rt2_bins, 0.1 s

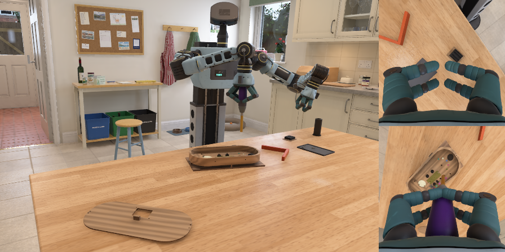R 551 -156 1015, 2 -1 -100, 76 65 1, 0, tips 19 -5 106, 19 6 105, -19 14 107, -19 -13 108. L 403 288 933, -17 -29 -94, -86 50 0, 8, tips 19 12 109, 19 -12 109, -19 -12 109, -19 12 109. Base. Camera 1597 -809 1228, -90 36 -25, 37 93 2

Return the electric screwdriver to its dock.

0 128 128 128 128 128 128 255 128 128 128 128 128 128 128 128 128 128 128 128 128 128 128 128 128 128 237 128 128 128 128 128 128 128 128 128 128 128 128 128 132 137
